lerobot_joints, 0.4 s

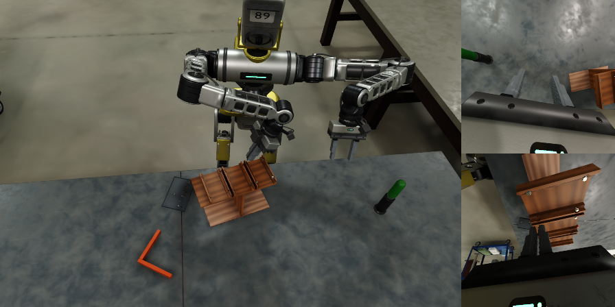R joints 113 0 -103 96 -78 100 -22, 379 -8 1006, 17 -41 -90, 92 38 0, 6. L joints 134 74 -115 127 -90 82 52, 408 291 1063, 42 0 -91, 0 -100 0, 50. Torso joints 392. Base. Camera 1067 -77 1880, -62 0 -78, -4 100 3
{"right_j1.pos": 112.7, "right_j2.pos": 0.1, "right_j3.pos": -103.0, "right_j4.pos": 95.6, "right_j5.pos": -77.6, "right_j6.pos": 100.4, "right_j7.pos": -22.1, "right_grip.pos": 5, "left_j1.pos": 134.0, "left_j2.pos": 73.7, "left_j3.pos": -115.0, "left_j4.pos": 126.9, "left_j5.pos": -89.9, "left_j6.pos": 81.6, "left_j7.pos": 51.9, "left_grip.pos": 45, "t1.pos": 392.1, "forward.pos": 0.0, "left.pos": 0.0, "turn_left.pos": 0.0}

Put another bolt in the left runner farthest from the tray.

{"right_j1.pos": 110.9, "right_j2.pos": -1.9, "right_j3.pos": -105.8, "right_j4.pos": 95.0, "right_j5.pos": -79.2, "right_j6.pos": 98.4, "right_j7.pos": -21.6, "right_grip.pos": 0, "left_j1.pos": 133.7, "left_j2.pos": 73.8, "left_j3.pos": -115.2, "left_j4.pos": 127.0, "left_j5.pos": -90.2, "left_j6.pos": 81.3, "left_j7.pos": 52.0, "left_grip.pos": 45, "t1.pos": 394.3, "forward.pos": -0.1, "left.pos": -0.1, "turn_left.pos": 0.0}
